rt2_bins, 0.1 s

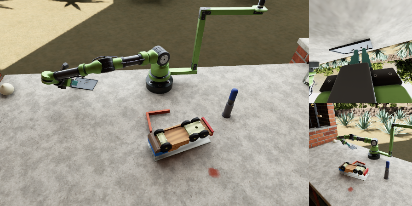R -7 -520 801, -63 32 -71, -44 -90 -1, 12. Camera 1060 -115 1685, -70 6 -71, 7 100 1

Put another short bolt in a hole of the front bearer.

0 124 130 126 128 128 128 222
